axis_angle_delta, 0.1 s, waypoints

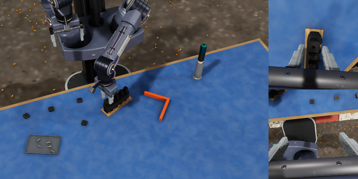R 359 -226 350, -1 0 -100, -2 -100 0, 110. L 534 -114 101, 0 2 -100, -91 -41 -1, 38. Base. Camera 1579 -388 1469, -59 23 -77, 35 94 1

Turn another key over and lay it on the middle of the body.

right position: 0.8 -0.3 -4.2; rotation: -0.21 -0.17 0.96 1.1; gripper: 7.0
left position: 0.1 2.9 2.3; rotation: 0.99 0.12 -0.01 0.5
base: 0.0 0.1 0.0
